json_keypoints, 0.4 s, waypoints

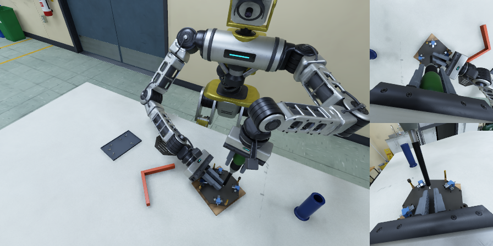R 474 45 36, 28 89 -37, 95 -30 0, 13. L 483 76 181, -2 -10 -99, -17 -98 10, 36. Base. Camera 856 24 658, -70 -21 -68, -32 95 4
{"right": {"points": [440.5, -61.1, 80.7, 458.0, 50.3, 36.4, 489.5, 40.4, 36.3]}, "left": {"points": [486.0, 88.0, 300.6, 478.7, 48.0, 184.3, 488.1, 103.3, 178.3]}, "base": [0.0, 0.0, 0.000]}

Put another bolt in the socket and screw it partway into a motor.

{"right": {"points": [440.0, -60.9, 84.7, 457.5, 50.5, 40.4, 489.0, 40.6, 40.4]}, "left": {"points": [459.6, 101.6, 309.1, 456.4, 75.3, 189.8, 464.2, 121.1, 188.6]}, "base": [0.0, -0.1, 0.000]}
